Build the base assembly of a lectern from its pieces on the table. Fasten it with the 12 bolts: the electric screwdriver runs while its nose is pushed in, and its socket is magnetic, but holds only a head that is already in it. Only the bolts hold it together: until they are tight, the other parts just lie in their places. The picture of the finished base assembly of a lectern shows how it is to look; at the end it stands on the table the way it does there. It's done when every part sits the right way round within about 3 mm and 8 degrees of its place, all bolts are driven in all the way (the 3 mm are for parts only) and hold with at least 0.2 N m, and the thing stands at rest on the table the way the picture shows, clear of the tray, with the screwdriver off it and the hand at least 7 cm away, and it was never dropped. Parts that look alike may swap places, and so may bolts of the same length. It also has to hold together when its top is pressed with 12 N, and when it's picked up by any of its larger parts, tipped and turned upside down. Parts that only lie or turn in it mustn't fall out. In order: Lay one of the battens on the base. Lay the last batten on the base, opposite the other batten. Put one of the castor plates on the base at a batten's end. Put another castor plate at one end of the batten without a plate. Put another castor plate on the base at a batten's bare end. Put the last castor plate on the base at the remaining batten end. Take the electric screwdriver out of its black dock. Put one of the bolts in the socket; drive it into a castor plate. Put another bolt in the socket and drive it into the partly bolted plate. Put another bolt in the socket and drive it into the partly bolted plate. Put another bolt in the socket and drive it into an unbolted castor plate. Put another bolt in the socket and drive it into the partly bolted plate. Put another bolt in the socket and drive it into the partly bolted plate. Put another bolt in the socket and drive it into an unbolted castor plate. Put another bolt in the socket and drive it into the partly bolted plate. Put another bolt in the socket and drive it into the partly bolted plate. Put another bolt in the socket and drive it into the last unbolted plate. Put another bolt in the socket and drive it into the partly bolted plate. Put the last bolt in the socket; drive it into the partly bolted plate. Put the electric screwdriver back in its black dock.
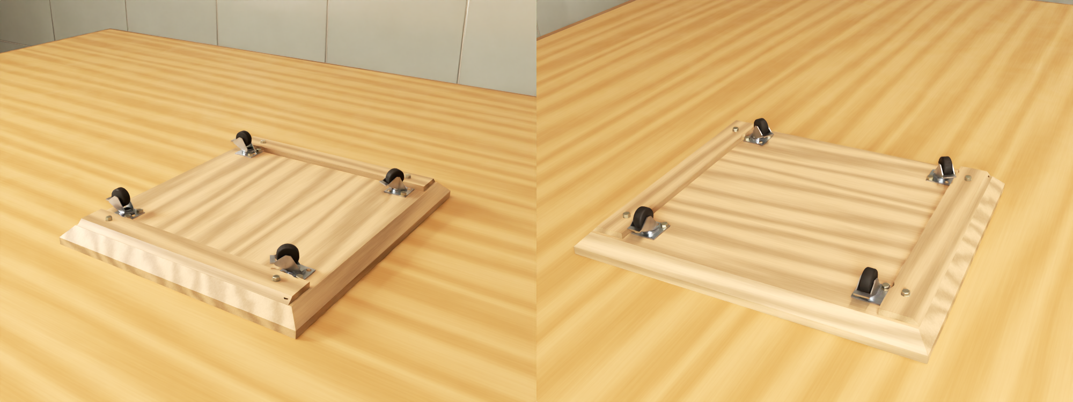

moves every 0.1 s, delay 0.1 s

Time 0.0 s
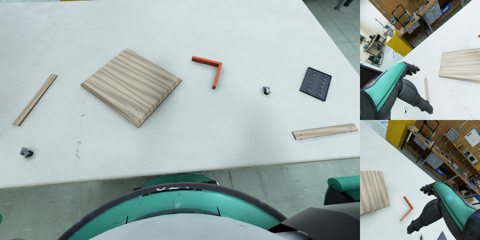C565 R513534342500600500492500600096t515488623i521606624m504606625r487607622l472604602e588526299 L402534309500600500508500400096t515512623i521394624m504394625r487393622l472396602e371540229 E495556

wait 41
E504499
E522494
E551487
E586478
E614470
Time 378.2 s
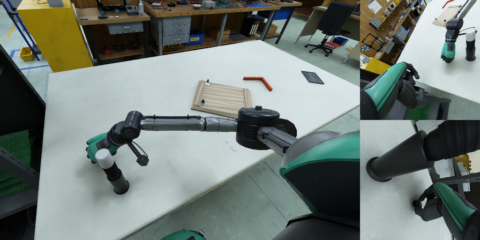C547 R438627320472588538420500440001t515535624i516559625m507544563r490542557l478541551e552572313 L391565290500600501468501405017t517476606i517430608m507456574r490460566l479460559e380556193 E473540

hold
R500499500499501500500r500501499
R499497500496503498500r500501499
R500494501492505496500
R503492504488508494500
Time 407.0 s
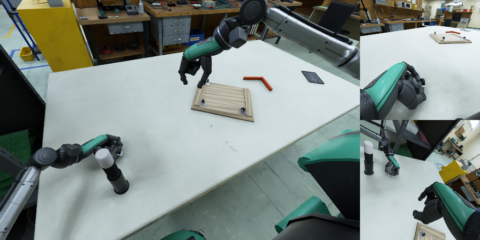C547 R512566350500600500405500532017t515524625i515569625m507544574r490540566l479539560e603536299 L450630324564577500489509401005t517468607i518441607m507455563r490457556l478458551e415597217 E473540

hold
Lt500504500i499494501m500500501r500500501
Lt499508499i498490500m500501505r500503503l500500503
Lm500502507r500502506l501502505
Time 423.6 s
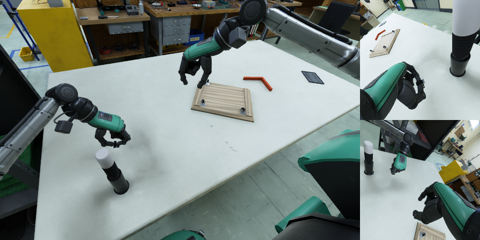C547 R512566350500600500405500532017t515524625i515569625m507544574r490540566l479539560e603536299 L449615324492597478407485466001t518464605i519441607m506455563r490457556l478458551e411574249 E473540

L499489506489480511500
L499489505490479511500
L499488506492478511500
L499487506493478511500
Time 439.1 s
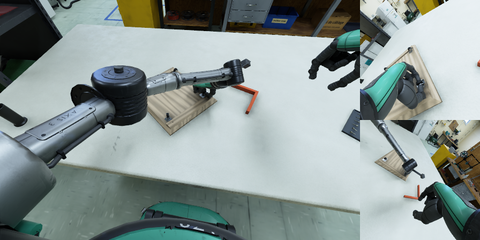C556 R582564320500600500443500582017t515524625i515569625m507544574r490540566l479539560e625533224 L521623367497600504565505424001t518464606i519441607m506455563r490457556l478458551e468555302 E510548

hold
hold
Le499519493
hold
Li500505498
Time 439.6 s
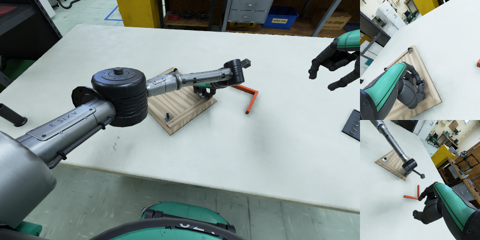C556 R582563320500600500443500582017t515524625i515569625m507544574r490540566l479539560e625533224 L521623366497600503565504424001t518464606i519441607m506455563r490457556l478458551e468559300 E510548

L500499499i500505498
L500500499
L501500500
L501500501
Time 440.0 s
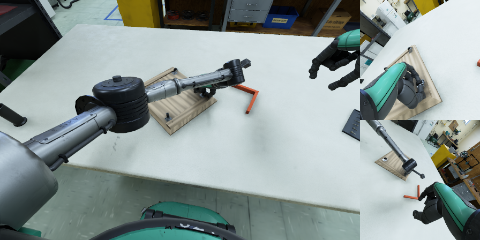C556 R582563320500600500443500582017t515524625i515569625m506544574r490540566l479539560e625533224 L521623366497600504565505424000t518464606i518441607m506455563r490456556l478458551e468559300 E510548

L500499502
L499499501
L497500501
L497500500
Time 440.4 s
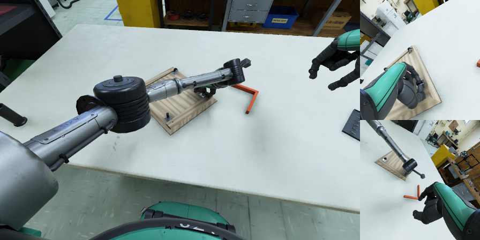C556 R582563320500600500443500582017t515524625i515569625m506544574r490540566l479539560e625533224 L521623367497600503564505424000t518464606i518441607m506455563r490456556l478458551e468559300 E510548

L498500499
L499501498t500494497
L501501498i501505498
L502501499
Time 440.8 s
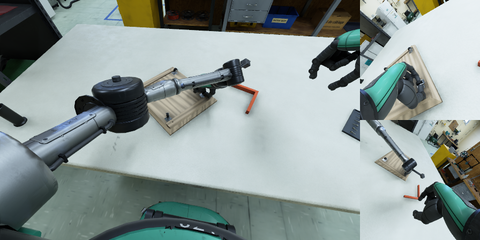C556 R582563320500600500443500582017t515524625i515569625m506544574r490540566l479539560e625533224 L521623366497600504565505424000t518464606i518442607m506455563r490456556l478458551e468559300 E510548

L502501500
L501501501
L500501503
L499501502
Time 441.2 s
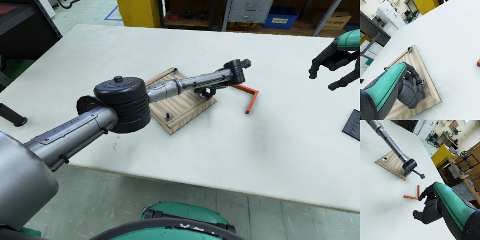C556 R582563320500600500443500582017t515524625i515570625m507544574r490540566l479539560e625533224 L522623367497600503565505424000t518463605i519442607m506455563r490456556l478458551e469559300 E510548

L499501500
L499501499
hold
hold
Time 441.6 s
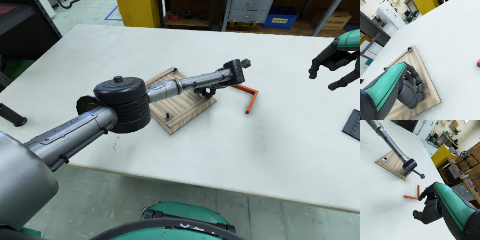C556 R582563320500600500443500582017t515524625i515570625m507544574r490540566l479539560e625533224 L521623367497600504565505424000t518463605i519442607m506455563r490456556l478458551e468559300 E510548

hold
hold
hold
hold
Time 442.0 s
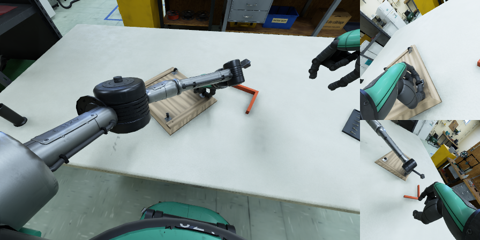C556 R582563320500600500443500582017t515524625i516570625m507544574r490540566l478539560e625533224 L521623366497600504565505424000t518463605i519443607m506455563r490456556l478458551e468559300 E510548

Ri499499500 Lt500496498i500504498
Lt500496499
Li501504498
Lt501496499i501503499
Lt500499499i500501499m500500501r500501501l500500501
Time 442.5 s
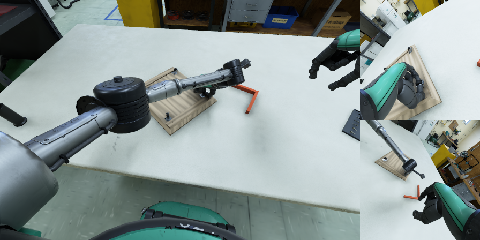C556 R582563320500600500443500582017t515524625i515569625m507544574r490540566l479539560e625533224 L521623367497600504565505424000t517463606i518442607m506455563r490457556l478458551e468559300 E510548

Lt500502500i500499500m500501503r500501503l500501502
Li500498500m500501504r500501503l500501503
Lt500501500i500499500
Lt500504500i499496500m500500503r500501503l501501503
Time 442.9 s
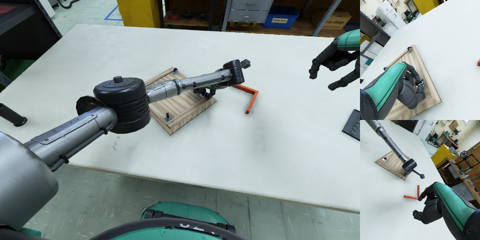C556 R582563320500600500443500582017t515524625i515569625m507544574r490540566l479539560e625533224 L521624366497600503565505424001t518465606i519441607m506456566r490458558l478459553e468559300 E510548

hold
Lm500500504r500501504l501501503
Lt500503500i500498500m500500505r500501504l500501503
Lt500504500i500497500r500501504
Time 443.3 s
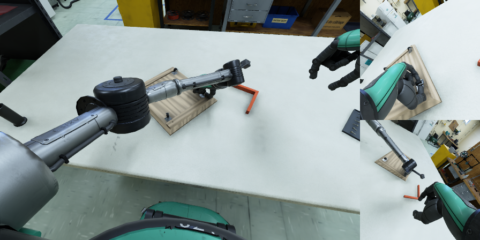C556 R582563320500600500443500582017t515524625i515569625m507544574r490540566l479539560e625533224 L521624366497600503565505424006t517468606i518437607m506457570r490459562l479460557e468559300 E510548

Ll500500502
Lt500502501m500500502
L500499500r500500501
L500497500
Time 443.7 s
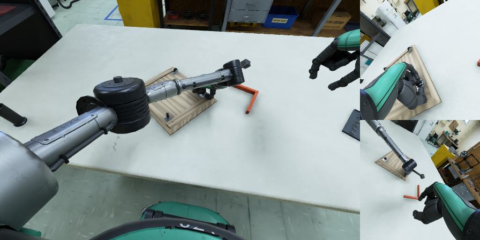C556 R582563320500600500443500582017t515524625i515569625m507544574r490540566l479539560e625533224 L521624366497600504565505424011t517472606i518434607m506457574r490460565l479461559e468559300 E510548

L500493500e497494503
L499489499
L497487499t500502500i500498501e492492506
L485487500
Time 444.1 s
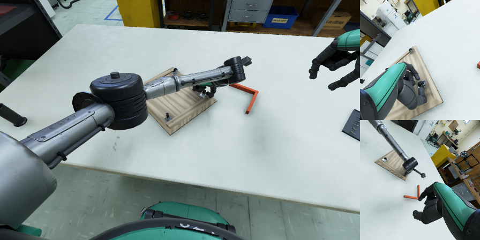C556 R582563320500600500443500582017t515524625i515569625m507544574r490540566l479539560e625533224 L521620366497600504564505424012t518472607i518434608m506457574r490460566l479461559e466557302 E510548

L472487501499500499500t499503500i499498500
L462489500498500498500t499503500i499498500
L457492500498500499500
L455494501498500499500t500501500e453497504
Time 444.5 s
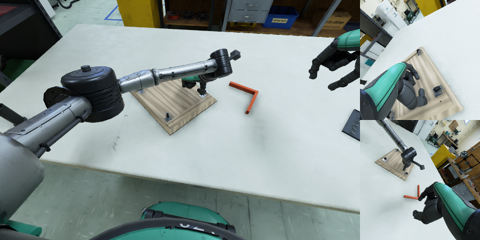C556 R582563320500600500443500582017t515524625i515569625m507544574r490540566l479539560e625533224 L506615366499600502564503424016t517476607i517431608m506457574r490460566l479461559e448557305 E510548

L456494501498500499500
L464495501498500499500
L474497500
L486498500
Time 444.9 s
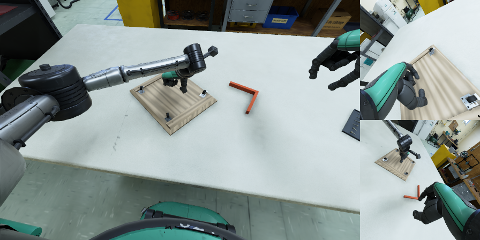C556 R582563320500600500443500582017t515524625i515569625m507544574r490540566l479539560e625533224 L491613367500600500564500423017t517476607i517431608m506457574r490460566l479461559e433556305 E510548

L496499500499500500500
hold
hold
hold
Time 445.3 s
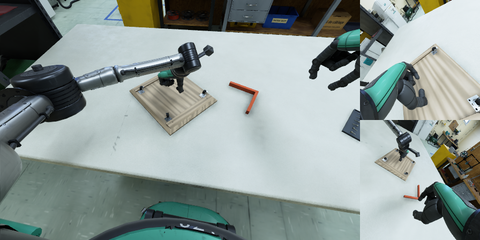C556 R582563320500600500443500582017t515524625i515569625m507544574r490540566l479539560e625533224 L490613367500600499564499423017t517476607i517431608m506457574r490460566l479461559e432556305 E510548

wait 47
Rt500499500i500502501
Rt500493501i499510502
Rt500480502i499522502
Rt500470500i500530499
Rt500471497i501525496
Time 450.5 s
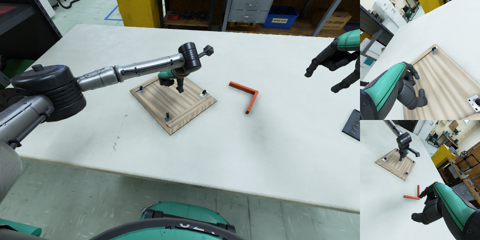C556 R582563320500600500443500582047t515505627i514591627m506544574r490540566l479539560e625533224 L490613367500600499564499423017t517476607i517431608m506457574r490460566l479461559e432556305 E510548

hold
hold
hold
hold
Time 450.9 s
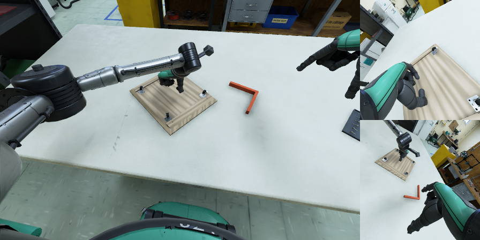C556 R582563320500600500443500582072t515488623i515605624m506544574r490540566l479539560e625533224 L490613367500600499564499423017t517476607i517431608m506457574r490460566l479461559e432556305 E510548

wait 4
Lt500501501i500498502m500500501
Lt501506508i499491510m499499511r500501505l500501501
Lt501518516i501478516m498491531r499499525l501503515
Lt500529516i503471514m498462547r498473550l499490539
Lt500528508i504477506m498441538r498446550l494456546
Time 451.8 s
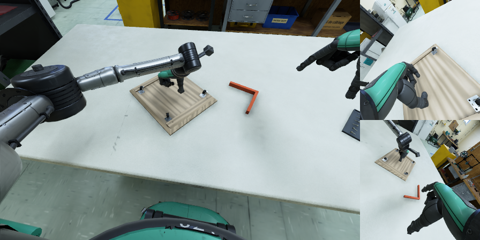C556 R582563320500600500443500582072t515488623i515605624m506544574r490540566l479539560e625533224 L490613367500600499564499423051t518493623i517408625m504447607r489458594l480464577e432556305 E510548

Lt498519500i504490500m500448518r498437528l491438528
Lt498509498i502495498m500474501r500463506l494448504
Li501496499m500490499r500482498l499476495
Lr500493498l501492497
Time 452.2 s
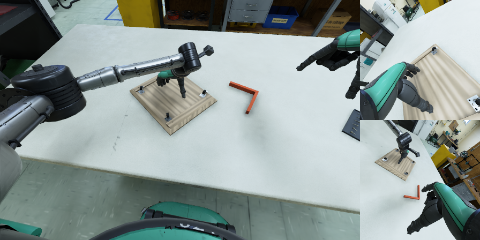C556 R582563320500600500443500582072t515488623i515605624m506544574r490540566l479539560e625533224 L490613367500600499564499423096t515512623i521395624m504396625r488399623l472401605e432556305 E510548

hold
Ll499496498
Lr500499500
hold
L500491500
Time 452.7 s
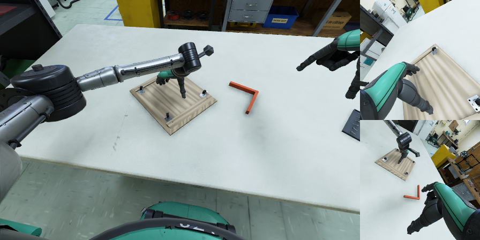C556 R582563320500600500443500582072t515488623i515605624m506544574r490540566l479539560e625533224 L490613367500600499564499423096t515513623i521394624m504394625r488393621l472396602e432556305 E510548

L500481499
L495475494500508500500
L487474487500517500500e465486496
L482478482500522500500
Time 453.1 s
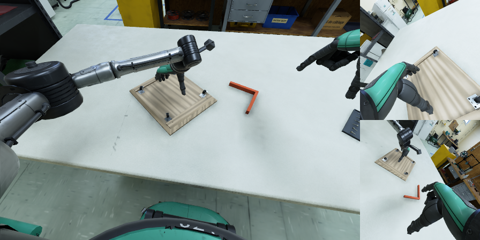C556 R582564320500600500443500582072t515488623i515605624m506544574r490540566l479539560e625533224 L488605365500600500558500418096t515513623i521394624m504394625r488393621l471395602e424552305 E510548

L482486479500524500500
L482491479500525500500
L481491480499525500500
L481491480499525500500
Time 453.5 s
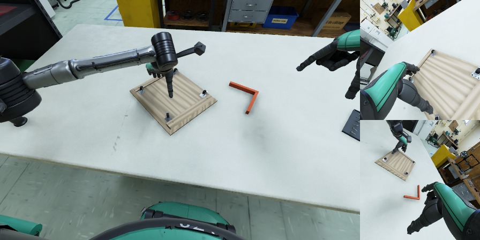C556 R582564320500600500443500582072t515488623i515605624m506544574r490540566l479539560e625533224 L480599356500600500525500403096t515513623i521394624m504394625r488393621l471395602e405548298 E510548

L482492479500525500500
L482493478500525500500e463486472
L481493478499525500500
L481492479499524499500
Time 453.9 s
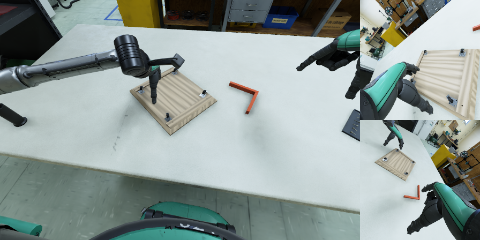C556 R582563320500600500443500582072t515488623i515605624m506544574r490540566l479539560e625533224 L472595347499600500487500401096t515513623i521394624m504394625r488393621l471395602e389542286 E510548

L482492480499524499500
L482492480500525500500
L481492480500525500500
L484494484499520500500
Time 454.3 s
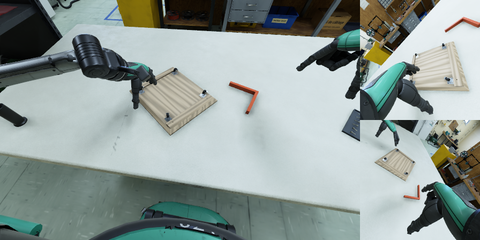C556 R582563320500600500443500582072t515488623i515605624m506544574r490540566l479539560e625533224 L464592338500600501452501412096t515513623i521394624m504394625r488393621l471395602e378537271 E510548

L488495489499515500500
L493497494499509500500
hold
hold
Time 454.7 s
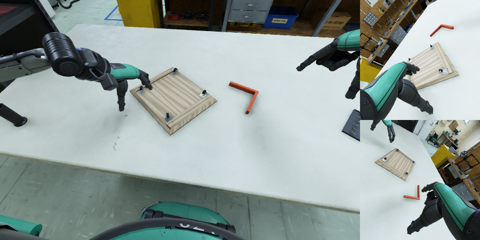C556 R582563320500600500443500582072t515488623i515605624m506544574r490540566l479539560e625533224 L460590334500600500436500423096t515513623i521394624m504394625r488393621l471395602e376535266 E510548

hold
hold
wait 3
L500500501501500499500
L502499502502501499500
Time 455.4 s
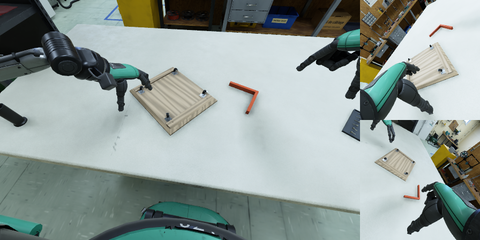C556 R582563320500600500443500582072t515488623i515605624m506544574r490540566l479539560e625533224 L460590334500600500436500423096t515513623i521394624m504394625r488393621l471395602e376535266 E510548

L505498505504502499500
L509496508506503498500
L511495511508504498500
L514493513510504497500
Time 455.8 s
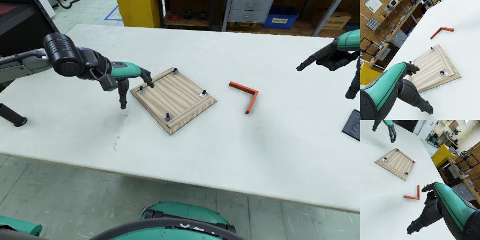C556 R582563320500600500443500582072t515488623i515605624m506544574r490540566l479539560e625533224 L463589337502600507434507426096t515513623i521394624m504394625r488393621l471395602e377536268 E510548

L517492514512505496500e504510506
L520490515514506495500
L522488515515507494500e505514506
L523484516517508493500
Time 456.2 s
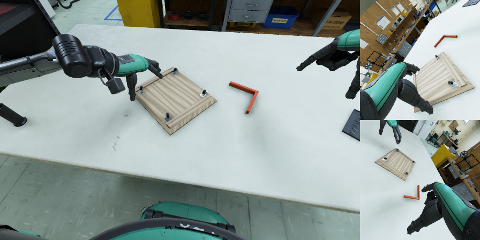C556 R582563320500600500443500582072t515488623i515605624m506544574r490540566l479539560e625533224 L471585344510596525429524434096t515513623i521394624m504394625r488393621l471395602e378540271 E510548

L524483515518508493500e506518504
L524480514520508492500e506522503
L522479512521508491500e506523500
L520477510521508491500e506525498
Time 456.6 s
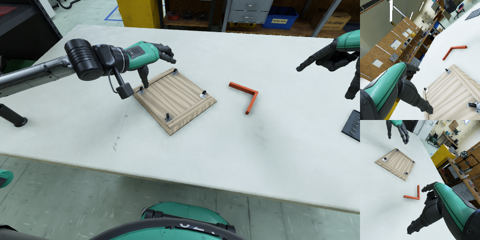C556 R582564320500600500443500582072t515488623i515605624m506544574r490540566l479539560e625533224 L482577352524584548426548453096t515513623i521394624m504394625r488393621l471395602e381549272 E510548

L515475509522507491500
L510478507523506491500
L504478505524505492500
L498479502523504492500
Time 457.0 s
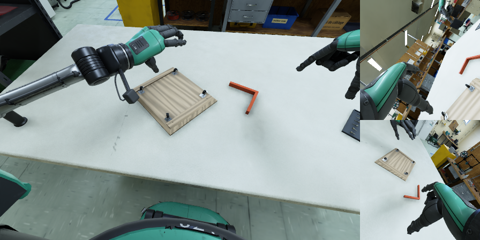C556 R582564320500600500443500582072t515488623i515605624m506544574r490540566l479539560e625533224 L488566356540560569430569480096t515513623i521394624m504394625r488393621l471395602e384559269 E510548

L490479500524503493500
L482478497524502494500
L475478493524501495500
L469478489524500497500e505523468
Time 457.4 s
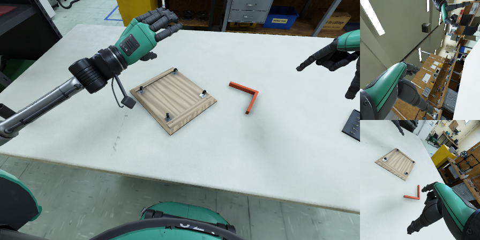C556 R582564320500600500443500582072t515488623i515605624m506544574r490540566l479539560e625533224 L483555356548529583437577510096t515513623i521394624m504394625r488393621l471395602e386571258 E510548

L464479485524500499500
L461483481523500501500e503515465
L459488478522499504500e504512463
L458494475520498507500e503508462
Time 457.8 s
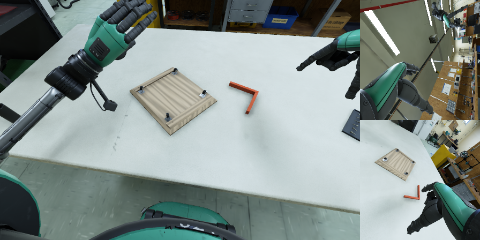C556 R582563320500600500443500582072t515488623i515605624m506544574r490540566l479539560e625533224 L467546349548499588437569536096t515513623i521394624m504394625r488393621l471395602e387577243 E510548

L458499472518498510500e502503462
L460504471516499513500
L463508470514499515500e502496464
L465511469511499516500
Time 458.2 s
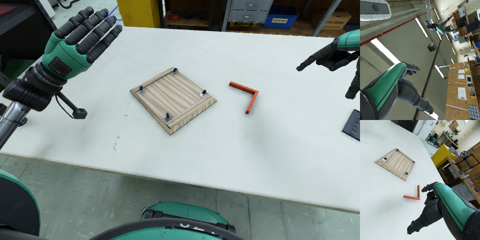C556 R582563320500600500443500582072t515488623i515605624m506544574r490540566l479539560e625533224 L449546336548484586426546550096t515513623i521394624m504394625r488393621l471395602e387577227 E510548

L467514468509500517500
L470515469507500518500
L472515470504501519500
L474514471502501518500
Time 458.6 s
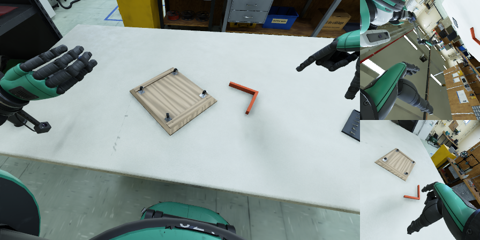C556 R582564320500600500443500582072t515488623i515605624m506544574r490540566l479539560e625533224 L435553323551486585417519553096t515513623i521394624m504394625r488393621l471395602e388572212 E510548

L477513472501502517500
L479512474500502516500
L482511477499502514500
L484509480499502512500
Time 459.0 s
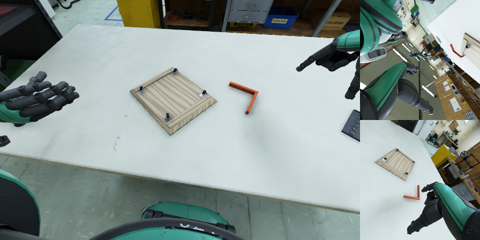C556 R582564320500600500443500582072t515488623i515605624m506544574r490540566l479539560e625533224 L425559311555498584416497555096t515513623i521394624m504394625r488393621l471395602e389567203 E510548

L487506483498502510500
L490504487498501508500
L494503491499501505500
L497502495499501503500
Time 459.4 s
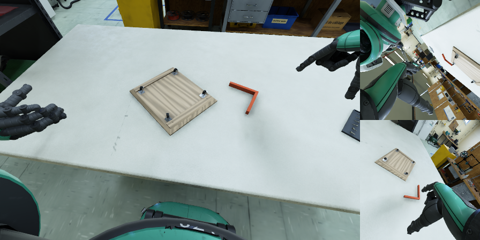C556 R582564320500600500443500582072t515488623i515605624m506544574r490540566l479539560e625533224 L420562304556508582419486557096t515513623i521394624m504394625r488393621l471395602e390564199 E510548

L498501498
hold
hold
hold
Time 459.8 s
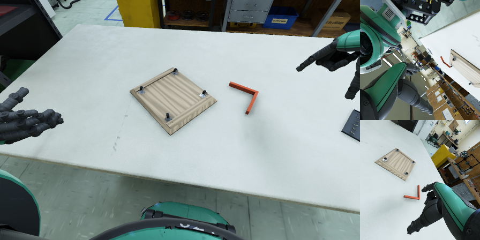C556 R582564320500600500443500582072t515488623i515605624m506544574r490540566l479539560e625533224 L419563303557510582419485557096t515513623i521394624m504394625r488393621l471395602e390563199 E510548

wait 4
B500503500
B500509500
B500516500
B500523500
